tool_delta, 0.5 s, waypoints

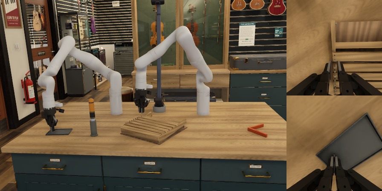R -616 605 1636, 0 100 0, 74 0 -67, 2. L -33 522 1712, -3 100 0, 77 3 -63, 14. Camera 633, -1 24 97, 100 4 0

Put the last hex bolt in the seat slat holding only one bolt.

R500500502500500500498 L469483472512490534500
